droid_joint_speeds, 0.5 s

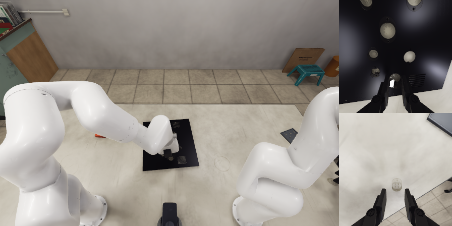R joints -23 21 -51 129 26 40 -141, 189 -772 66, 0 0 -100, 75 -67 0, 37. L joints 68 7 -14 147 18 20 -137, 307 -1 44, 1 -15 -99, 9 -98 15, 24. Camera -82 0 806, 66 0 -75, 0 -100 0

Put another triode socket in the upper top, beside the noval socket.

[0.00, 0.00, 0.00, 0.00, 0.00, 0.00, 0.00, 0.58, 0.00, 0.05, 0.03, 0.00, 0.05, -0.05, 0.00, 0.85]
